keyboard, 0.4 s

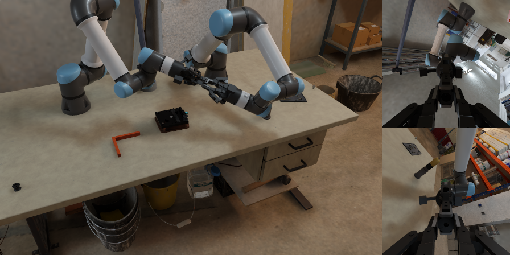R 56 690 1309, 92 34 -18, 20 -82 -54, 26. L 83 701 1303, -92 -35 19, -34 46 -82, 26. Camera 1715, 1 59 81, 100 -1 0

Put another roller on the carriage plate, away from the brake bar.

R> z17 L> x25
